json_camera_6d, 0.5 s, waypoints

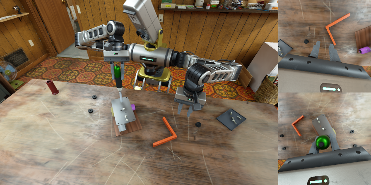R -101 -75 614, 0 96 29, -100 0 0, 31. L 203 90 582, 0 74 68, -94 -23 26, 30. Base. Camera 635, -1 -73 -68
{"right": {"position": [-0.101, -0.075, 0.614], "rotation": [-0.004, 0.294, -0.956, -1.000, 0.002, 0.005], "gripper": 0.031}, "left": {"position": [0.203, 0.090, 0.582], "rotation": [-0.345, 0.637, -0.689, -0.938, -0.231, 0.257], "gripper": 0.030}, "base": [0.000, 0.000, 0.000]}

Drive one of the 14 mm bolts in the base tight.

{"right": {"position": [-0.099, -0.070, 0.618], "rotation": [-0.003, 0.307, -0.952, -1.000, 0.002, 0.003], "gripper": 0.000}, "left": {"position": [0.203, 0.090, 0.582], "rotation": [-0.345, 0.637, -0.689, -0.938, -0.231, 0.257], "gripper": 0.031}, "base": [0.000, 0.000, 0.000]}
